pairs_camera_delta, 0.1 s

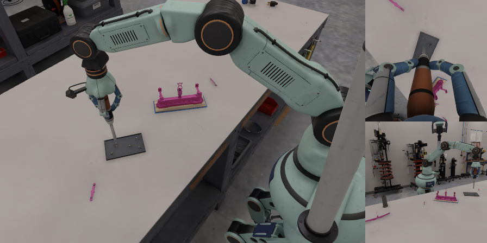R -247 -38 903, 0 69 73, -11 -72 68, 22, tips 0 -26 145, 13 7 143, -13 7 143. Base. Camera 836, -1 -69 -73

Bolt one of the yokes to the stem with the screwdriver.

position x=-3 y=+6 z=-1 rotation rx=-0.4 ry=+11.7 rz=+12.3 grip=-15 thumb thumb_x=+0 thumb_y=+29 thumb_z=-16 index index_x=-19 index_y=-19 index_z=-17 middle middle_x=+21 middle_y=-20 middle_z=-19
